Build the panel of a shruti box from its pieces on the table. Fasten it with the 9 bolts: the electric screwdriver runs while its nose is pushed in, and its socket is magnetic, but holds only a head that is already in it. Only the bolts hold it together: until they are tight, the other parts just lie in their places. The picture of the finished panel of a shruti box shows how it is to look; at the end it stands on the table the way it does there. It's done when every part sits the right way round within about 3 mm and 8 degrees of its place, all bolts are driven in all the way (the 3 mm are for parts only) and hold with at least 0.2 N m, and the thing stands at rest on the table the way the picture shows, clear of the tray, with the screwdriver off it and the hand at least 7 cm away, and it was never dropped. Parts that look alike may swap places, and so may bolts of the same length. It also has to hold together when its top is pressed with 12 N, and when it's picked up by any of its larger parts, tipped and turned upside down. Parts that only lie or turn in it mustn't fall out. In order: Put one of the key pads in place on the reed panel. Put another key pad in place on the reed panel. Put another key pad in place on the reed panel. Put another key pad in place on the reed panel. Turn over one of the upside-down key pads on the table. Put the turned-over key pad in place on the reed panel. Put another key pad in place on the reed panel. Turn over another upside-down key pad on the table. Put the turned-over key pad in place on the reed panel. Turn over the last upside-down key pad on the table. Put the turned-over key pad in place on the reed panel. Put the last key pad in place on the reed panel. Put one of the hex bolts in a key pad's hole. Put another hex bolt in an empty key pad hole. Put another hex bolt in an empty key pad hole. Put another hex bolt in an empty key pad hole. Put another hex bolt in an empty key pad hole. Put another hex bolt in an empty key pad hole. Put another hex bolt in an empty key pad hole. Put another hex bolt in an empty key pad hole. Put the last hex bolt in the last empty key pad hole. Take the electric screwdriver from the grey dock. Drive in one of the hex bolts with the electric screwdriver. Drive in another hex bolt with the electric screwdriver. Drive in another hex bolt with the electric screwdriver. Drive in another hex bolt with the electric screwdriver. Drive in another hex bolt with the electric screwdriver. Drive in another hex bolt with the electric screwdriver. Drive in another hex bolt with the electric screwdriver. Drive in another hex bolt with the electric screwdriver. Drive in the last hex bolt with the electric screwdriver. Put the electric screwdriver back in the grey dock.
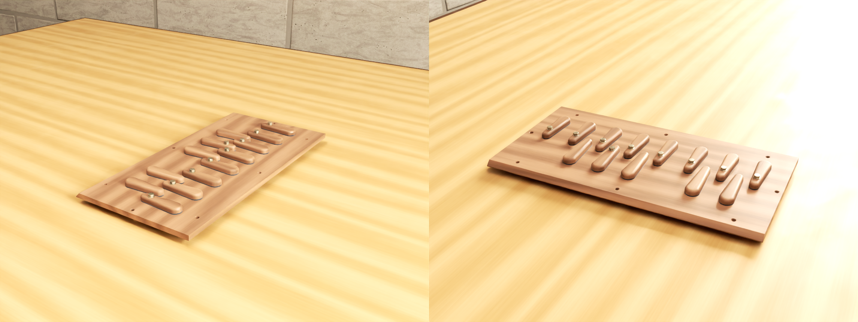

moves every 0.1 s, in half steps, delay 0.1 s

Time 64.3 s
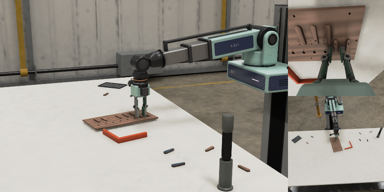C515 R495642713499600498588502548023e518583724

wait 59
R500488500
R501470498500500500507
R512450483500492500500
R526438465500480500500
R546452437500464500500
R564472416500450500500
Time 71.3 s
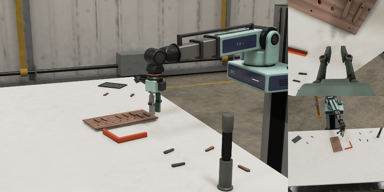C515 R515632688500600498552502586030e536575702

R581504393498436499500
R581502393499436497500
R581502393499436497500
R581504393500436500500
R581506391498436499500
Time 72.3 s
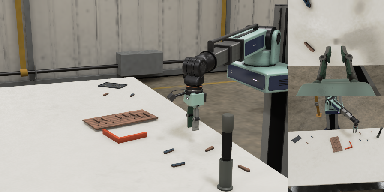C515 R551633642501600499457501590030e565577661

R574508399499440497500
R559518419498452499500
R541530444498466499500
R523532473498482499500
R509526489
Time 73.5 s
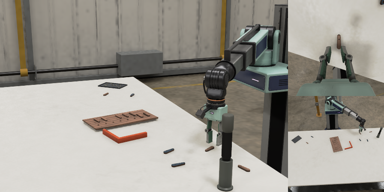C515 R564640624502600500426502568030e575582646

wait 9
R498502499
R493506501
R488514503500502500500
R485520504
R485524504
R488520502
R493514501
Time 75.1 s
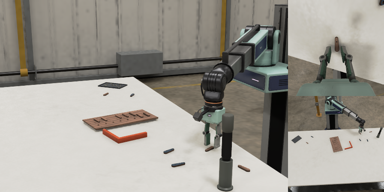C515 R562643625502600500427502568030e572585647

R498508499
hold
hold
R500500500500500500470
hold
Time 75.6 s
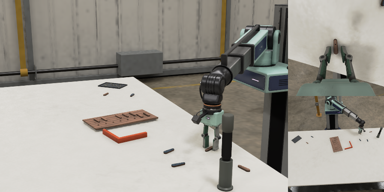C515 R561645625502600500427502568030e572586647

hold
hold
hold
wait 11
R500496500
R500482500
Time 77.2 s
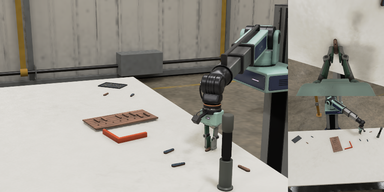C515 R561645625502600500427502568014e572586647

R497464507500504500500
R484444522500514500500
R467438542500526500500
R444454565500542500500
R428474582500554500500
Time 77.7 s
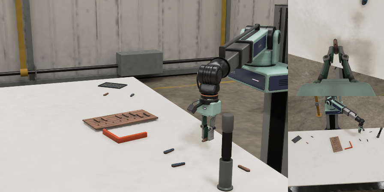C515 R557635631502600499437502577014e568577652

R419492594500562500500
R416498599500564500500
R413500602502566501500
R412500604502566501500
R413500602502566501500
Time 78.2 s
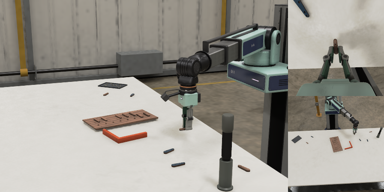C515 R538633652502600498480502598014e553576671

R413502602500564500500
R414502600500564500500
R413502602502564501500
R414500600502564501500
R414500600502564501500
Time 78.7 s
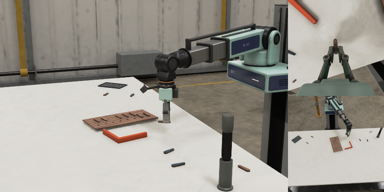C515 R519634673501600498529502596014e537577690

R414498600502566501500
R415498603502566501500
R415498603502566501500
R415500603500564500500
R416500599500562500500
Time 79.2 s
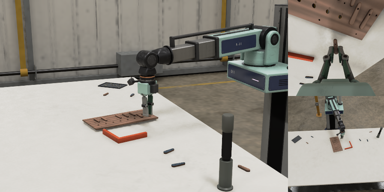C515 R499633695500600497571502571014e520576709

R425506590502556501500
R444518565502542501500
R463530541501528503500
R481530518
R492522508
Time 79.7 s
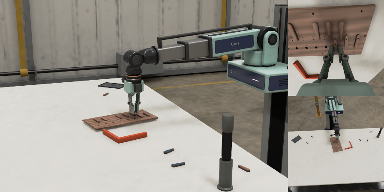C515 R488638709499600498589502546014e510580720

R499512502
hold
hold
hold
hold
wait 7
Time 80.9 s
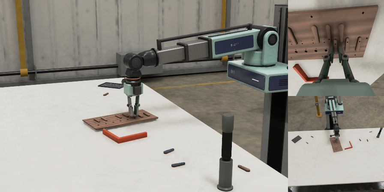C515 R487639709499600498589502546014e510581720

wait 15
R500504500
R500510500
R501512498
R501514498
R501510498
R500506500
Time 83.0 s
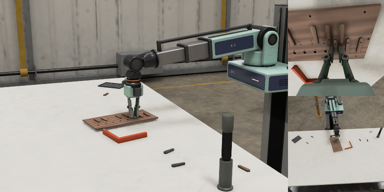C515 R488641709499600498589502546014e511583720

hold
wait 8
R500502500500500500514
R500502500500500500509
hold
hold
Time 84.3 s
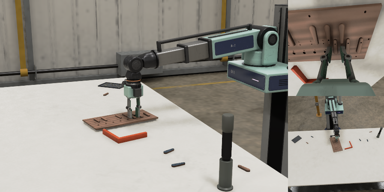C515 R488642709499600498589502546021e510583720

R500500500
hold
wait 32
R500488500
R501472498500500500503
R505452483499492497500
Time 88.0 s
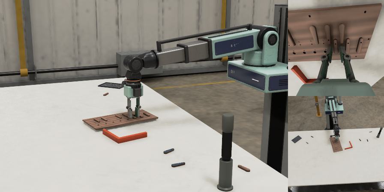C515 R488640709499600498589502546023e511582720

R512440462497480497500
R524450428492462494500
R534470399491446492500
R542492381488436488500
R544500373488432486500
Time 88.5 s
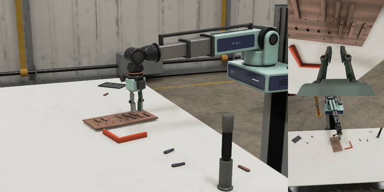C515 R493631693505600493572501570026e512575708

R546504372488430486500
R546504372491430485500
R546506372492430483500
R545506374494432482500
R545506376494432482500
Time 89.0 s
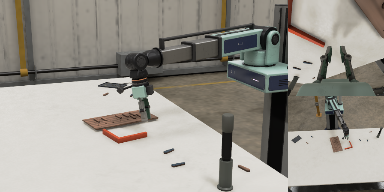C515 R504632665520598494527501596026e512576683

R545504375497432481500
R543504375499430482500
R543504375502430481500
R543506375503430482500
R542506377505432483500
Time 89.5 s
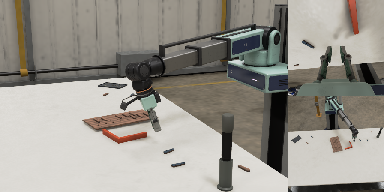C515 R513633638533594508475500597026e512579651

R541508378506434485500
R540508382508436486500
R533520403507446488500
R524534434506464492500
R512538466502480494500
